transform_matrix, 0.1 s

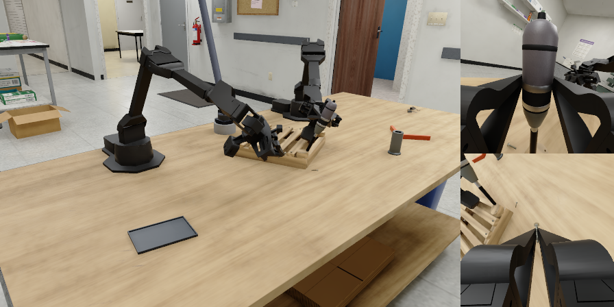R 552 -237 124, 11 69 -72, 77 -52 -37, 2. L 524 4 177, 71 -70 7, -67 -64 37, 35. Camera 1199 -961 512, -71 59 -37, 64 77 0
right matrix: 0.626 0.771 0.115 0.552 0.509 -0.516 0.689 -0.237 0.591 -0.373 -0.715 0.124; gripper: 0.002
left matrix: 0.212 -0.673 0.709 0.524 0.311 -0.641 -0.702 0.004 0.927 0.369 0.073 0.177; gripper: 0.035

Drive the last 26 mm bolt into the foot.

right matrix: 0.608 0.786 0.110 0.550 0.511 -0.494 0.704 -0.229 0.607 -0.372 -0.702 0.126; gripper: 0.000
left matrix: 0.248 -0.657 0.712 0.528 0.340 -0.629 -0.699 0.007 0.907 0.415 0.067 0.183; gripper: 0.025
